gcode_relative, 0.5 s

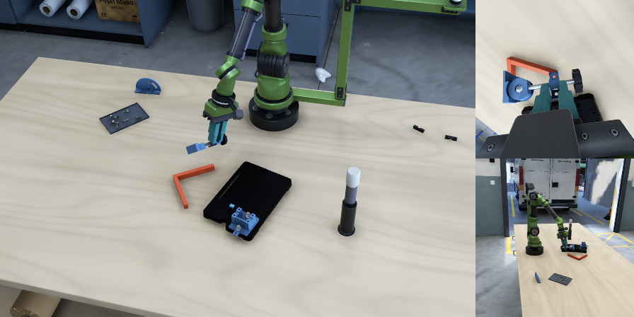R 260 -123 107, 24 -18 -96, -80 53 -29, 16. Camera 1487 334 1287, -68 -22 -70, -26 97 -5

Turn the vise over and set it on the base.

G91 G1 X22.0 Y96.1 Z2.4 A-18.2 B18.3 C3.0 S0.0
